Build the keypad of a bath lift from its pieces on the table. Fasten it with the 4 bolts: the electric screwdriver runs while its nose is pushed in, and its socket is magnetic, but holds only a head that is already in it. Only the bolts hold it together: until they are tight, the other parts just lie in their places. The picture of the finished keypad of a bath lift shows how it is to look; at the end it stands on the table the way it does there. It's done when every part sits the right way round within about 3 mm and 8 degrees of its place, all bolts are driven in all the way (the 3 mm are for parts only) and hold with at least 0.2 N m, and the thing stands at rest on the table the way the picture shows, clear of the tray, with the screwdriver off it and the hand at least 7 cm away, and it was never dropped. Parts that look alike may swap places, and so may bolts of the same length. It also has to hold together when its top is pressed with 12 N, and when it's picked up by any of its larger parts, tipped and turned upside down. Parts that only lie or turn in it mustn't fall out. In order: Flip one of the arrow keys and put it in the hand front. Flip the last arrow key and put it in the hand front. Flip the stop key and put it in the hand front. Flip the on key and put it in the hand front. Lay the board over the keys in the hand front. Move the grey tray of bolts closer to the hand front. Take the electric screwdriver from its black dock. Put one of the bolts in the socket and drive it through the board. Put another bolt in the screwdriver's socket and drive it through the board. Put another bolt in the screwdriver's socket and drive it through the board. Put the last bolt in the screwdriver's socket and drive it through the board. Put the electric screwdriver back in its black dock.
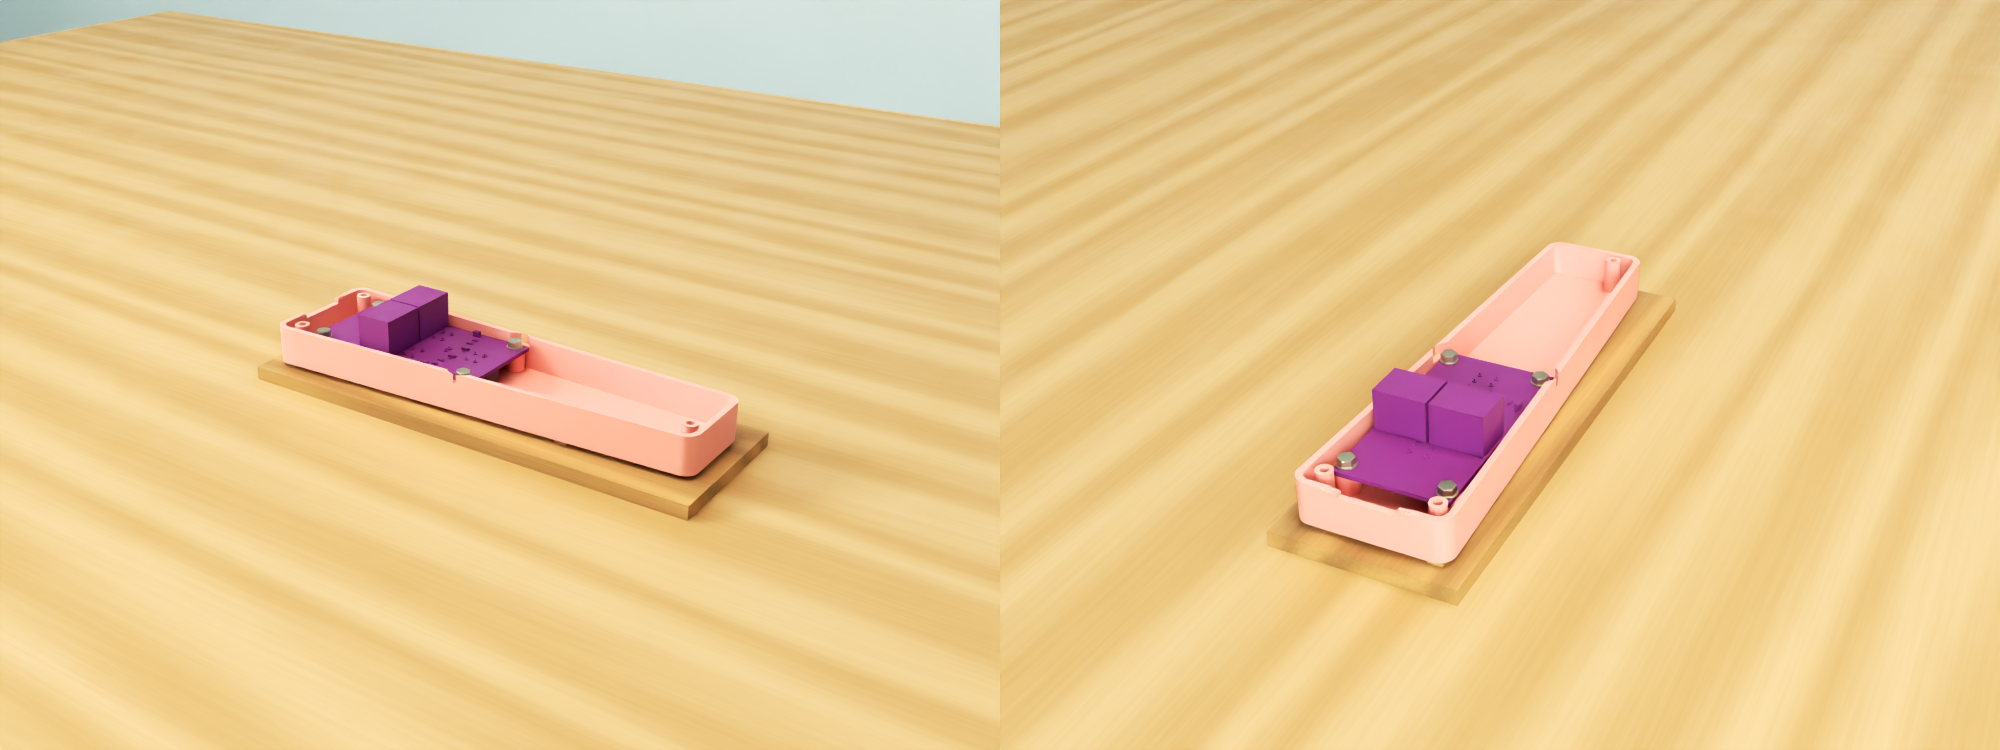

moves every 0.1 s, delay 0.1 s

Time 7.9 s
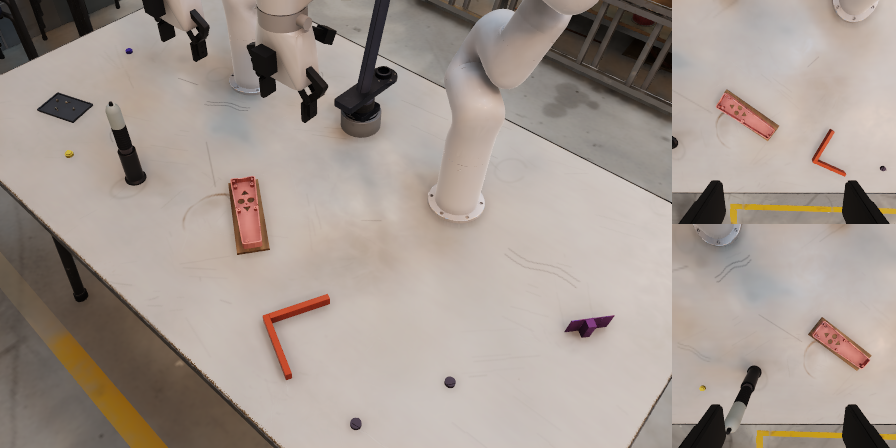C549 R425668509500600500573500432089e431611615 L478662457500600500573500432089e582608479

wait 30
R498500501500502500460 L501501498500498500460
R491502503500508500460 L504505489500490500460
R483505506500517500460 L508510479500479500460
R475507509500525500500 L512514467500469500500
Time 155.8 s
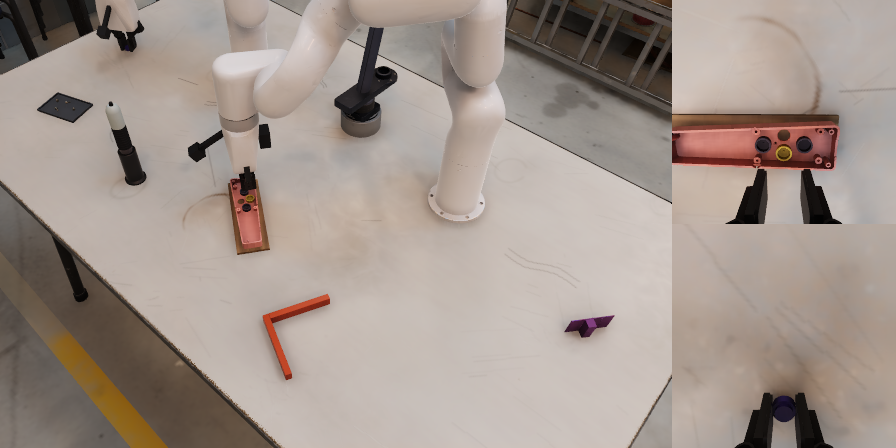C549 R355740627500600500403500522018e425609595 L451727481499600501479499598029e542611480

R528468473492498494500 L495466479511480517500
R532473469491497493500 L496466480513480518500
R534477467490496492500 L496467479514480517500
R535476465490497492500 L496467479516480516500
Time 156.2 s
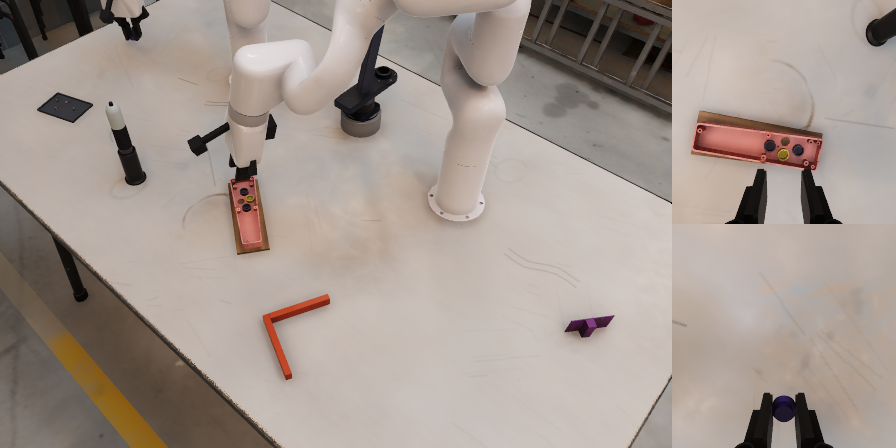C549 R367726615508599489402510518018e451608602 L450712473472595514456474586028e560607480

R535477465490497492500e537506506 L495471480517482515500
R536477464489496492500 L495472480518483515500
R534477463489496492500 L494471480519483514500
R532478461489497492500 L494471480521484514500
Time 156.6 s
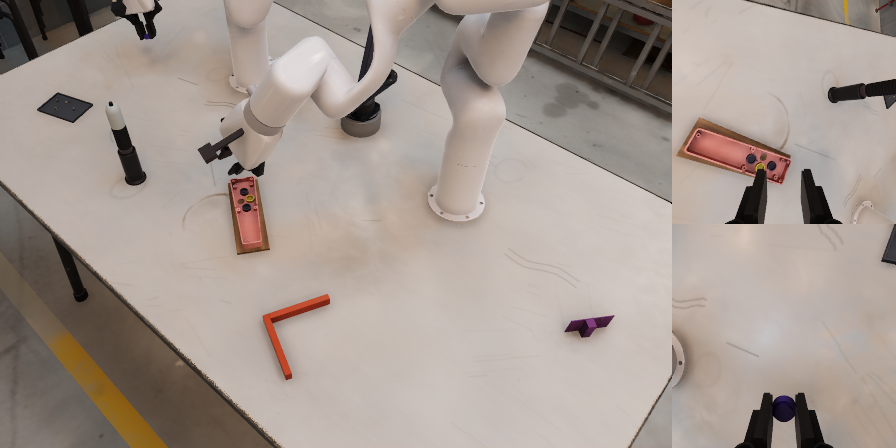C549 R380717603517596477403520512018e464610604 L448700465450583524445448565028e567607480

R530478460488497492500 L494470478523484514500
R529478459487497492500 L494469477525485514500
R527478458488496492500 L493470477528486514500
R527479455488496493500 L493471475529487514500
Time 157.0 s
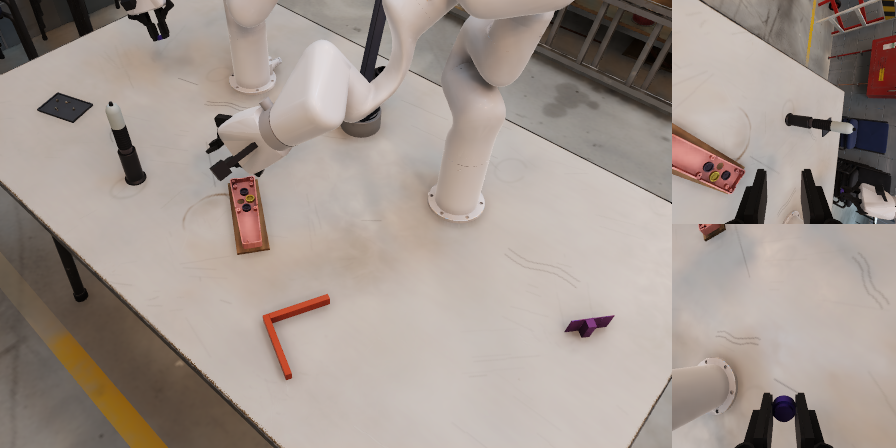C549 R392708587527589464405531504018e475615608 L445688456429562534446421531028e572607478

R527480455487497493500 L493473478529490513500
R526480455487497493500 L492475483527492512500
R524480455487497493500 L488482495522495509500
R522480455487497493500e501503509 L484488508513498506500
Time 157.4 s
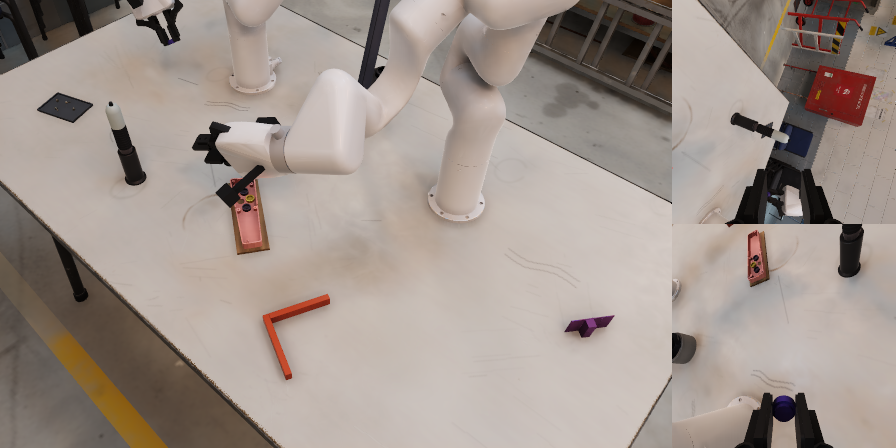C549 R404698566538578450409540492018e481620614 L441675446413528540463409482028e568607475

R521481454486498493500 L485497515506499503500
R520482452486498493500 L488499513
R518483451486498493500 L493501509
R518483451486498494500
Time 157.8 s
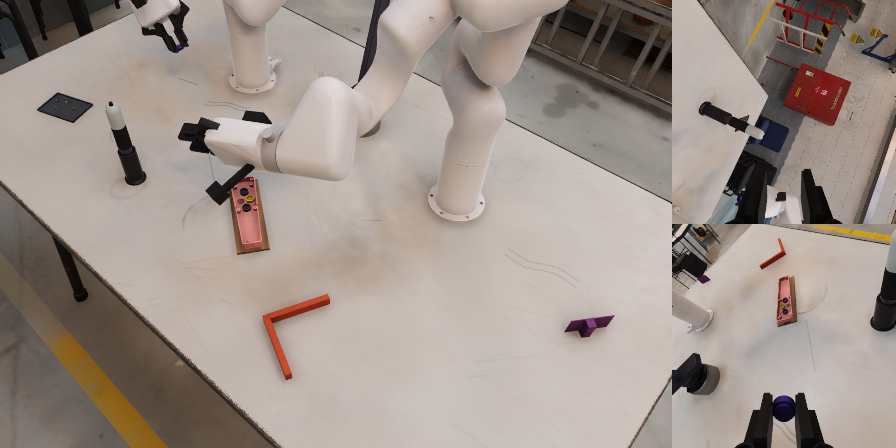C549 R412692549546566440412545482018e480621617 L436673451411521541466409474028e565607475

R516485451486499494500
R514485449486499494500 L500500500
R511486450486499494500
R510486449486499494500
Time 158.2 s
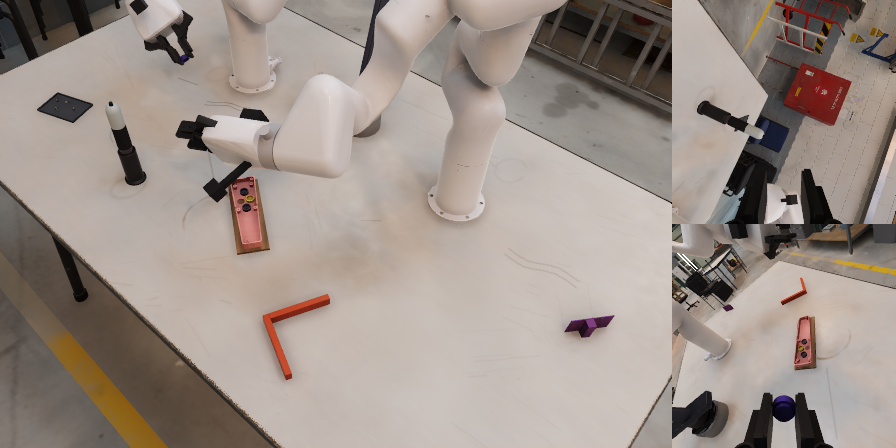C549 R418685528553549431417548471018e472618621 L435673452411521541466409475028e565607475

R508488449486499494500
R506489447486500494500
R503491446487500494500
R502493446487501495500
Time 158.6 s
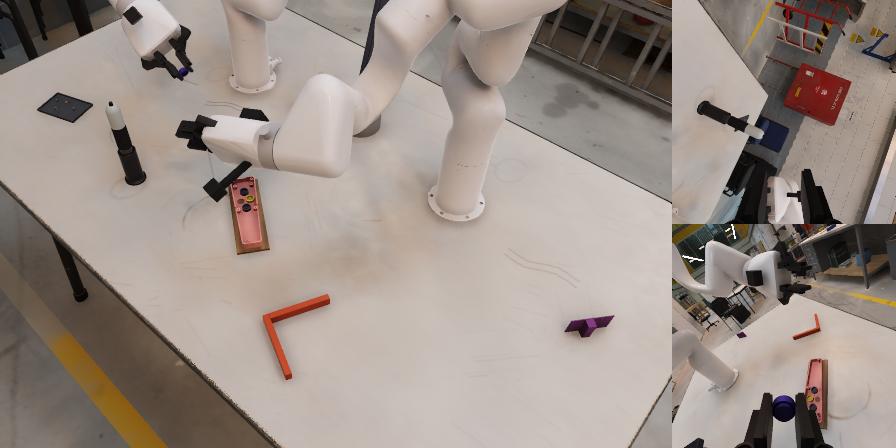C549 R422680507558531425422548459018e457611615 L435673452411521541466409475028e565607475

R502493445487501495500
R502492447487501495500
R504492447488500495500
R506493448489500495500
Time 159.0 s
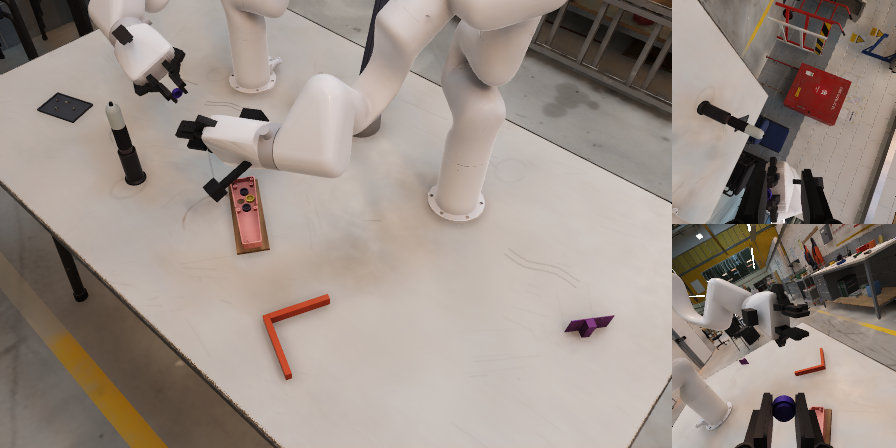C549 R422676485560513421426545451018e444607598 L435673452411521541466409475028e565607475

R511495454492501496500
R514498462495502498500
R515499471497501499500
R514499479
